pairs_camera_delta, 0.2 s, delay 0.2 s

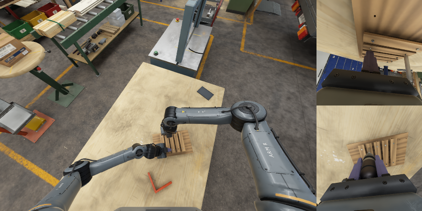R 65 197 755, 1 43 90, 99 -11 4, 35. L 82 340 804, 64 26 72, -13 -89 43, 0. Base. Head 0 64. Camera 929, 0 -44 -90

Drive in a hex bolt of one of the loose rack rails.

R: position x=+1 y=+3 z=+4 rotation rx=+0.1 ry=+0.0 rz=+0.0 grip=-35 | L: position x=-1 y=+4 z=+4 rotation rx=-0.2 ry=-0.5 rz=+0.3 | head pan=+0.1 tilt=+0.0
